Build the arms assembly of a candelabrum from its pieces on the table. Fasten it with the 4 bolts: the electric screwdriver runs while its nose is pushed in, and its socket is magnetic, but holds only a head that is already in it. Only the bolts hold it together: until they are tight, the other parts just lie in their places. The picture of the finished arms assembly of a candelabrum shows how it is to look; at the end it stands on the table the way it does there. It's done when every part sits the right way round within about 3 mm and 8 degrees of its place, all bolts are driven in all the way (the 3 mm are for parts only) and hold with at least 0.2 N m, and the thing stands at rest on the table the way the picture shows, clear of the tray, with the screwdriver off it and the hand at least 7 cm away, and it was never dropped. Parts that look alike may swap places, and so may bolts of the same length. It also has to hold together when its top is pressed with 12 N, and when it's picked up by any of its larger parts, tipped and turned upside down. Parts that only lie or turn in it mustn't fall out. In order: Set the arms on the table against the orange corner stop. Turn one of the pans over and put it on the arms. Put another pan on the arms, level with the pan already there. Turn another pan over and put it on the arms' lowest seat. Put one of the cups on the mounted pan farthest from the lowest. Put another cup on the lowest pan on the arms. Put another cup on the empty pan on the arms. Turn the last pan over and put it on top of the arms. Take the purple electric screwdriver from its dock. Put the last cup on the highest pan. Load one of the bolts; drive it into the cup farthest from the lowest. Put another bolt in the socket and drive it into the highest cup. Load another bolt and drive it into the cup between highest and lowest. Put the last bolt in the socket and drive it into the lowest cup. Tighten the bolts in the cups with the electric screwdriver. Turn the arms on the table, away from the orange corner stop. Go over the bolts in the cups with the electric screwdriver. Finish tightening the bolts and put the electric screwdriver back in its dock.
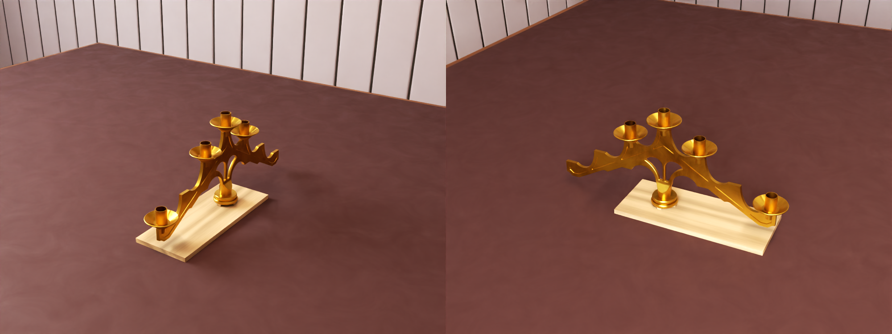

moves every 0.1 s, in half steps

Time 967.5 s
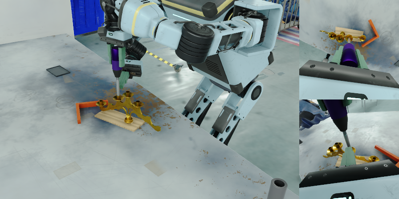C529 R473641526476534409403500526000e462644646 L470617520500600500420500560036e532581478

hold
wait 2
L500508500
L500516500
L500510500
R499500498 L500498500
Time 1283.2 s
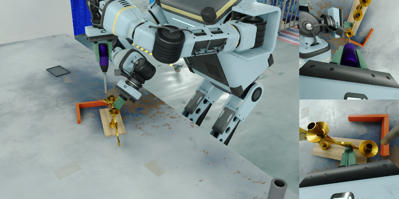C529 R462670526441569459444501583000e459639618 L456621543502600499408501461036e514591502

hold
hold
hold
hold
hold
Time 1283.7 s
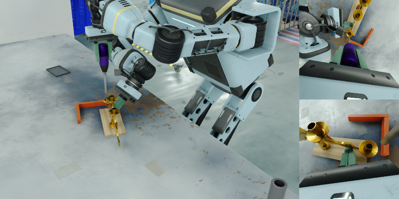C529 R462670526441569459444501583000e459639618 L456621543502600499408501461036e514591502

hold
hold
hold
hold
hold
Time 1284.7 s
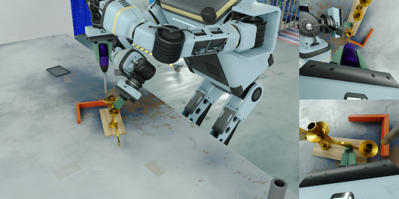C529 R462670526441569459444501583000e459639618 L456621543502600499408501461036e514591502

hold
hold
hold
hold
hold
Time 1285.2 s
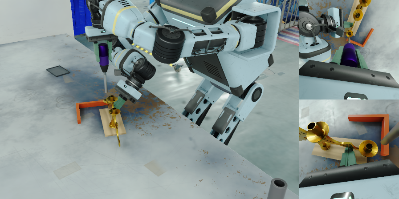C529 R462670526441569459444501583000e459639618 L456621543502600499408501461036e514591502

hold
hold
hold
hold
hold
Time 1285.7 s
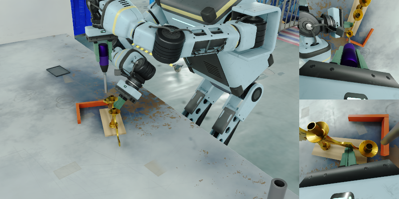C529 R462670526441569459444501583000e459639618 L456621543502600499408501461036e514591502

hold
hold
hold
hold
hold
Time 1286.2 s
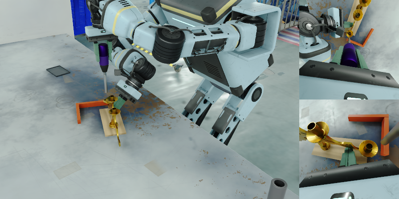C529 R462670526441569459444501583000e459639618 L456621543502600499408501461036e514591502

hold
hold
hold
hold
hold
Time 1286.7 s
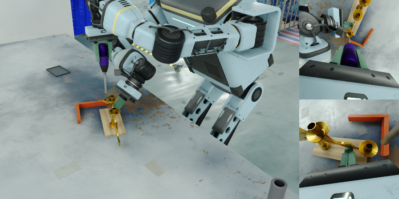C529 R462670526441569459444501583000e459639618 L456621543502600499408501461036e514591502

hold
hold
hold
hold
hold
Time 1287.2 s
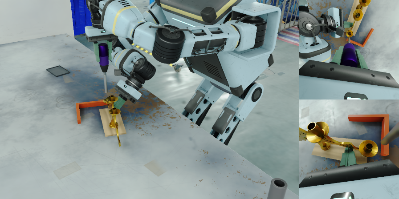C529 R462670526441569459444501583000e459639618 L456621543502600499408501461036e514591502

hold
hold
hold
hold
hold
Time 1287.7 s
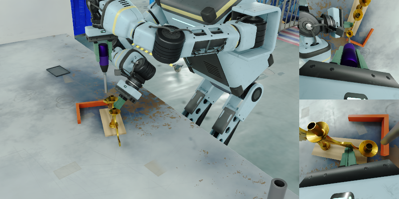C529 R462670526441569459444501583000e459639618 L456621543502600499408501461036e514591502

hold
hold
hold
hold
hold
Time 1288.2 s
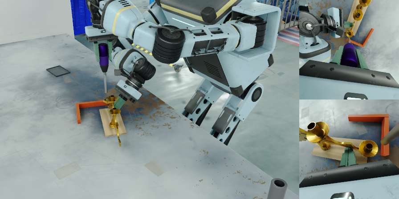C529 R462670526441569459444501583000e459639618 L456621543502600499408501461036e514591502

hold
hold
hold
hold
hold
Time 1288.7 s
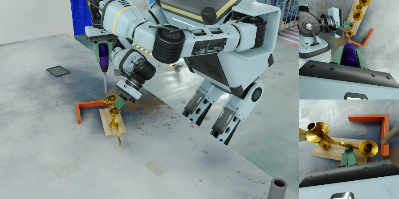C529 R462670526441569459444501583000e459639618 L456621543502600499408501461036e514591502

hold
hold
hold
hold
hold
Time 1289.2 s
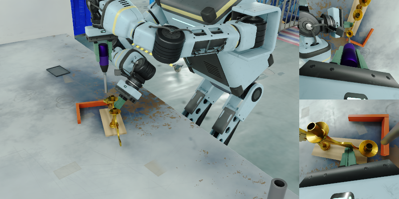C529 R462670526441569459444501583000e459639618 L456621543502600499408501461036e514591502

hold
hold
hold
hold
hold
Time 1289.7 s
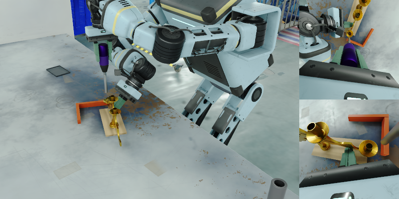C529 R462670526441569459444501583000e459639618 L456621543502600499408501461036e514591502

hold
hold
hold
hold
hold
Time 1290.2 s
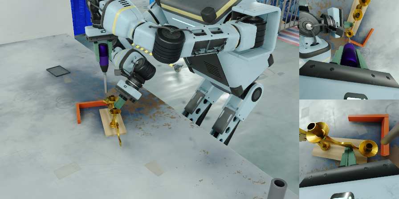C529 R462670526441569459444501583000e459639618 L456621543502600499408501461036e514591502

hold
hold
hold
hold
hold
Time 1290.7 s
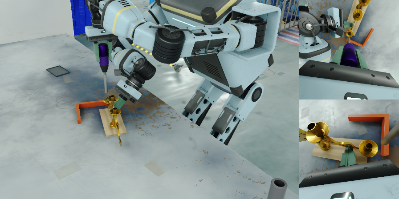C529 R462670526441569459444501583000e459639618 L456621543502600499408501461036e514591502

hold
hold
hold
hold
hold
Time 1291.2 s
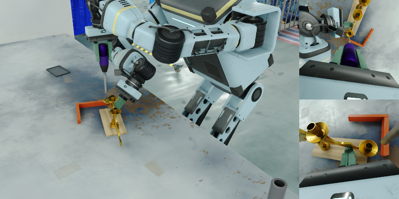C529 R462670526441569459444501583000e459639618 L456621543502600499408501461036e514591502

hold
hold
hold
hold
hold
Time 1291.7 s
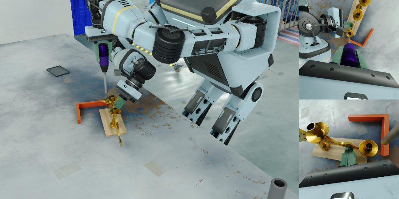C529 R462670526441569459444501583000e459639618 L456621543502600499408501461036e514591502

hold
hold
hold
hold
hold
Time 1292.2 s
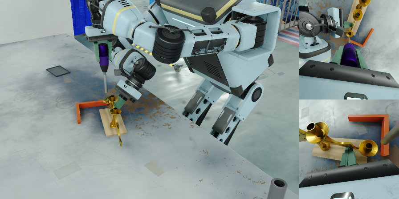C529 R462670526441569459444501583000e459639618 L456621543502600499408501461036e514591502

hold
hold
hold
hold
hold
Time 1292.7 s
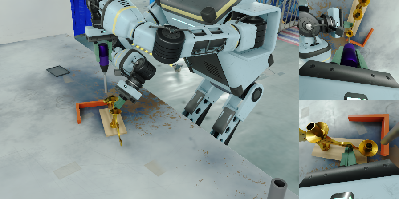C529 R462670526441569459444501583000e459639618 L456621543502600499408501461036e514591502

hold
hold
hold
hold
hold
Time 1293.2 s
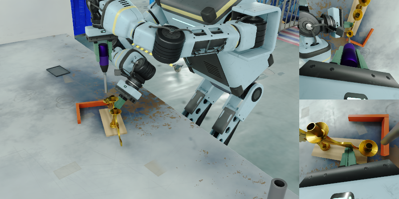C529 R462670526441569459444501583000e459639618 L456621543502600499408501461036e514591502

hold
hold
hold
hold
hold
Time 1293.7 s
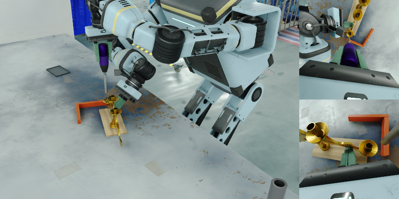C529 R462670526441569459444501583000e459639618 L456621543502600499408501461036e514591502

hold
hold
hold
hold
hold
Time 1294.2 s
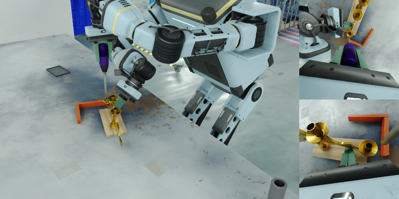C529 R462670526441569459444501583000e459639618 L456621543502600499408501461036e514591502

hold
hold
hold
hold
hold
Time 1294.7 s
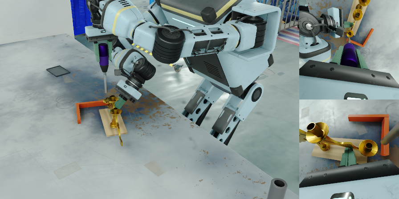C529 R462670526441569459444501583000e459639618 L456621543502600499408501461036e514591502

hold
hold
hold
hold
hold
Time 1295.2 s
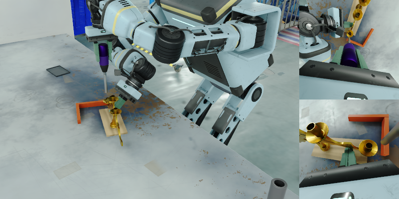C529 R462670526441569459444501583000e459639618 L456621543502600499408501461036e514591502

hold
hold
hold
hold
hold
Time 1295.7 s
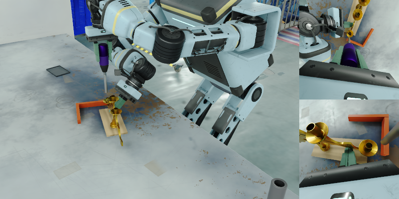C529 R462670526441569459444501583000e459639618 L456621543502600499408501461036e514591502

hold
hold
hold
hold
hold
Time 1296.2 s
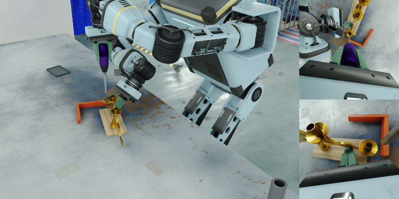C529 R462670526441569459444501583000e459639618 L456621543502600499408501461036e514591502

hold
hold
hold
hold
hold
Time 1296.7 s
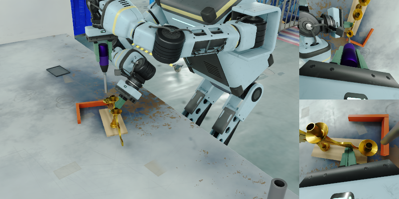C529 R462670526441569459444501583000e459639618 L456621543502600499408501461036e514591502

hold
hold
hold
hold
hold
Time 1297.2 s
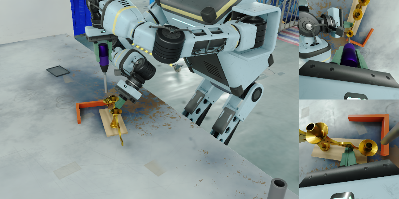C529 R462670526441569459444501583000e459639618 L456621543502600499408501461036e514591502

hold
L500496494e506490492
L503490484
L508480466e515468470
L510472448e525452456
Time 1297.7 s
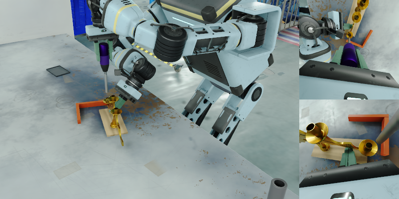C529 R462670526441569459444501583000e459639618 L457619539502600499408501461036e516587498

L513462432e535438446
Re501504502 L517458425e543432446
L518460427e544436454
L515460438e539450464
L511478456
